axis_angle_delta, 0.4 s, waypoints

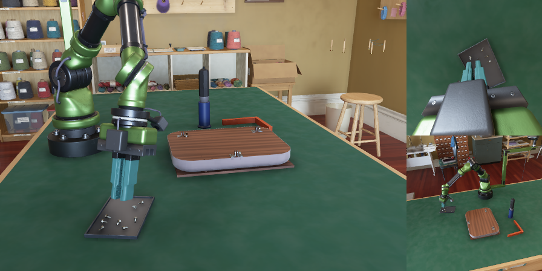R 149 -456 66, -16 -26 -95, -85 52 0, 9. Camera 200 -1078 375, 15 94 -32, 99 -16 -1

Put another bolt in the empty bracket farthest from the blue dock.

position: -1.8 -1.3 -2.6; rotation: -0.91 0.42 0.04 1.0; gripper: 0.9
